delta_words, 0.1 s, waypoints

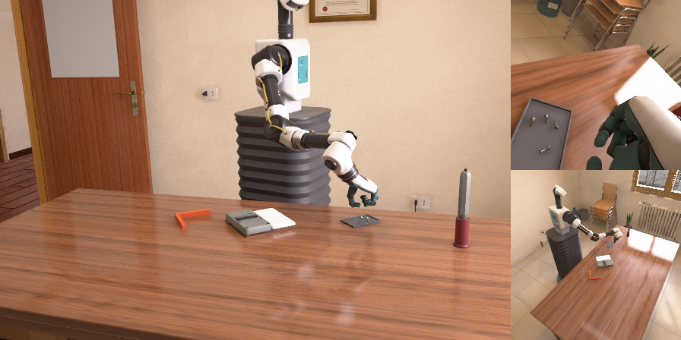R 331 581 1698, -3 99 13, 98 0 18, 4, tips 17 33 106, 18 61 108, 6 43 74, -9 40 66, -21 39 60. Base. Camera 653, -1 25 97, 100 4 0

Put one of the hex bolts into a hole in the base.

R right 7 down 10 away 15 tipnear 2 cw 13 tipright 2 close 1t500500500i500500500m500501501r500500499l500500499 B500500500
